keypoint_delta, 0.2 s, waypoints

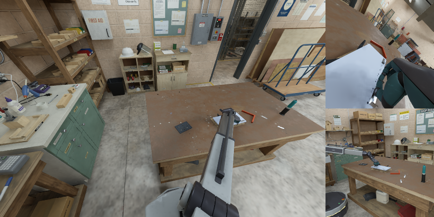R 668 810 691, 14 99 -1, 95 -13 30, 0, tips 18 40 104, 20 53 102, 7 33 73, -8 29 66, -17 31 59. Base. Camera 872, 0 67 74, 100 0 0

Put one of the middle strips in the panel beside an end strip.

R499510500t501503498i500497498m500500500r499500499l501500501 B500500500
